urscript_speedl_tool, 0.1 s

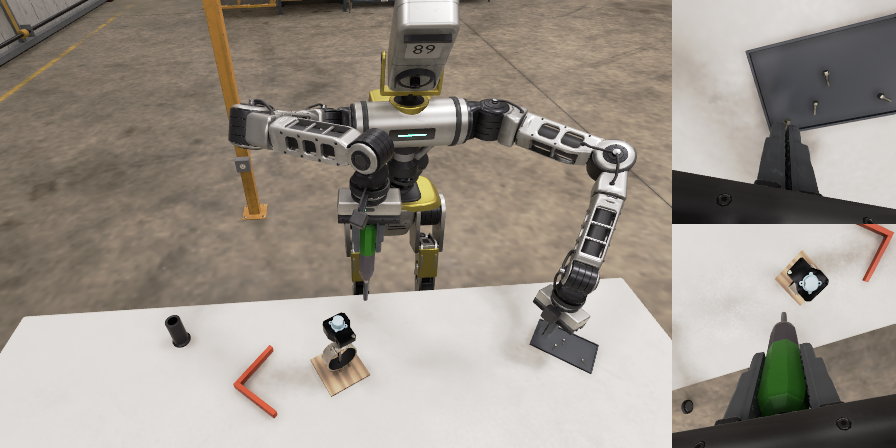R 47 545 564, 0 100 -1, -100 0 4, 31. L 514 893 590, -5 100 0, 48 2 -88, 2. Base. Camera 944, -2 65 76, 100 3 0

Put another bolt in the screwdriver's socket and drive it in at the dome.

speedl(in_tool([-0.181, -0.074, -0.025, 0.00, 0.00, 0.00]), a=5) # right
rq_move(253) # right
speedl(in_tool([-0.098, -0.055, -0.050, 0.14, -0.36, 1.07]), a=5) # left
rq_move(255) # left
set_base([0.000, 0.000, 0.00])
